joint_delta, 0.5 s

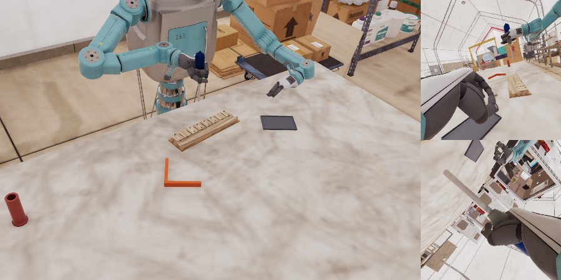R joints 68 58 -82 144 -26 -67 0, 509 -168 284, 95 -32 -1, 32 95 3, 0, tips 36 63 103, 19 35 71, 6 34 71. L joints 42 30 -19 66 107 -83 -55, 513 184 88, -25 -62 -74, -47 75 -47, 0, tips 18 -40 106, 19 -53 108, 7 -44 69. Torso joints 259. Base. Camera 1548 -922 1060, -61 47 -64, 57 82 6

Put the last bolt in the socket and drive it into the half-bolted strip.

R551248491458558330404500t499503499i502511484m500510487 L360466587587608626714501t500499499i500501499m500500500
